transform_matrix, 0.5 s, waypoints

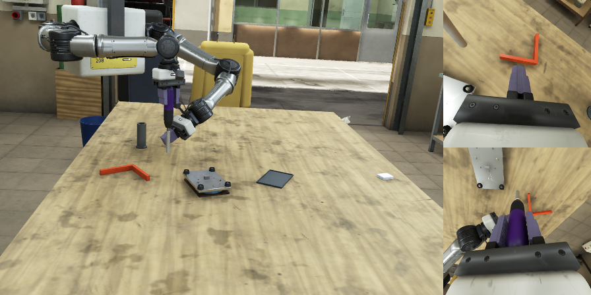R 620 -75 298, 5 1 -100, -4 -100 -1, 32. L 519 -17 125, -3 -85 -53, -100 4 0, 0. Base. Camera 1893 -909 633, -73 61 -31, 63 78 6
right matrix: 0.998 -0.042 0.046 0.620 -0.042 -0.999 0.011 -0.075 0.046 -0.013 -0.999 0.298; gripper: 0.032
left matrix: -0.016 -0.999 -0.032 0.519 -0.529 0.036 -0.848 -0.017 0.849 0.003 -0.529 0.125; gripper: 0.000
base: 0.000 0.000 0.000

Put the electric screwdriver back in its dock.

right matrix: 0.998 -0.042 0.047 0.621 -0.042 -0.999 0.012 -0.073 0.047 -0.014 -0.999 0.299; gripper: 0.000
left matrix: -0.018 -0.999 -0.033 0.520 -0.529 0.037 -0.848 -0.015 0.848 0.002 -0.530 0.125; gripper: 0.004
base: -0.044 -0.059 0.058
